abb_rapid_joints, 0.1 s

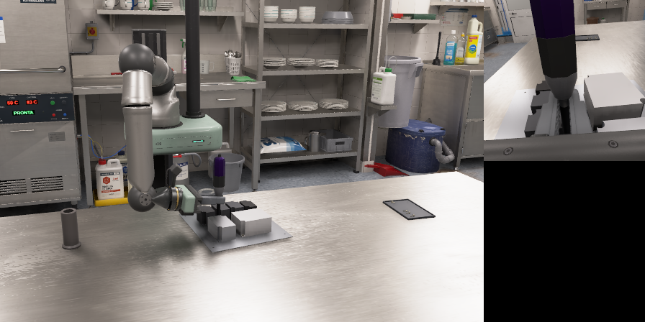R joints 18 71 3 98 68 83 11, 483 92 82, -7 99 -15, 100 7 1, 10. Torso joints 582. Base. Camera 1755 -285 595, -90 31 -29, 32 95 2
MoveAbsJ [17.8,70.7,2.6,98.3,67.6,83.0,10.8], vmax, fine, tool0;
g_MoveTo 10.2;
Set_torso [582.0];
Set_base [0.0,0.0,0.0];

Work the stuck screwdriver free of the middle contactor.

MoveAbsJ [17.9,70.9,2.6,97.9,67.6,83.3,11.1], vmax, fine, tool0;
g_MoveTo 0.2;
